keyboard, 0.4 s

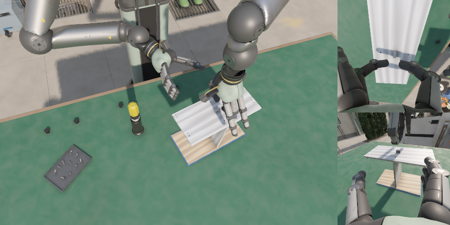R 77 656 497, 74 21 -64, -65 0 -76, 126, tips 0 -75 145, 23 74 147, 0 74 147, -23 74 147. L 173 637 385, 1 100 1, -49 0 87, 20, tips 0 20 129, 23 -103 129, 0 -18 131, -23 -101 130. Base. Camera 1634, 2 87 49, 100 -2 0

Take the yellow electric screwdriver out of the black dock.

L> r8 z2
